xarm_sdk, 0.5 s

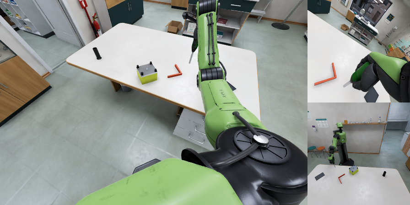R 632 -504 1078, 0 1 -100, 61 -80 -1, 28, tips 15 23 124, 24 66 125, 7 67 126, -10 43 55. Base. Head -22 56. Camera 116 -28 1435, 52 -21 -83, -38 -93 0
arm.set_servo_cartesian([631.7, -504.3, 1078.4, -179.5, -0.4, 37.3])
arm.set_gripper_position(249)
arm.move_thumb(15.2, 23.3, 124.2)
arm.move_index(23.5, 66.4, 125.1)
arm.move_middle(6.6, 66.6, 125.5)
arm.move_ring(-9.9, 43.0, 55.5)
base.move(0.0, 0.0, 0.0)
head.move(-22.1, 56.0)

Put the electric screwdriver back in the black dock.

arm.set_servo_cartesian([643.9, -486.0, 1079.2, -179.6, -0.8, 39.8])
arm.set_gripper_position(117)
arm.move_thumb(18.6, 56.3, 112.2)
arm.move_index(21.1, 49.8, 119.5)
arm.move_middle(6.0, 52.0, 119.2)
arm.move_ring(-9.8, 42.9, 55.4)
base.move(60.4, 3.5, 5.7)
head.move(-22.0, 55.8)
